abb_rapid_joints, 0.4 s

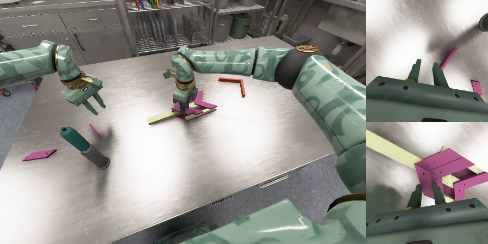R joints 97 30 -96 82 -123 97 -24, 579 -162 55, 0 0 -100, 74 -67 0, 27. L joints 110 16 -121 51 -85 84 -134, 662 174 84, -1 -8 -100, -67 74 -5, 30. Torso joints 227. Base. Head -18 52. Camera 187 -24 493, 58 -19 -79, -32 -95 0
T_ROB_R: MoveAbsJ [97.5,29.7,-96.4,82.1,-123.1,96.8,-24.1], vmax, fine, tool0;
T_ROB_R: g_MoveTo 26.7;
T_ROB_L: MoveAbsJ [110.1,15.7,-121.0,50.5,-85.4,84.0,-134.5], vmax, fine, tool0;
T_ROB_L: g_MoveTo 30.2;
Set_torso [227.1];
Set_base [0.0,0.0,0.0];
Set_head [-18.4,51.9];

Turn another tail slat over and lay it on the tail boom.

T_ROB_R: g_MoveTo 0.0;
T_ROB_L: MoveAbsJ [108.1,11.6,-122.9,44.7,-87.5,85.0,-147.7], vmax, fine, tool0;
Set_base [0.0,0.2,0.0];
Set_head [-18.3,51.9];
